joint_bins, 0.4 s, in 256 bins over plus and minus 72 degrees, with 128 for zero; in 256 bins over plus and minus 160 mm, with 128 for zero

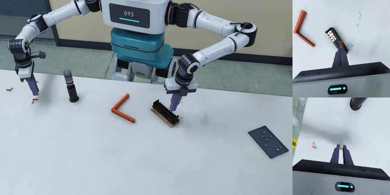R joints 62 52 -52 86 -108 103 85, 507 -361 58, 0 0 -100, 85 52 0, 14. L joints 103 71 -106 113 -81 79 -107, 408 305 80, 2 -16 -99, -54 83 -15, 0. Torso joints 274. Base. Camera 1229 467 961, -67 -24 -70, -33 94 0

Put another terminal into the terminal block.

128 128 128 128 128 128 128 28 130 112 127 129 124 131 85 1 126 128 128 128
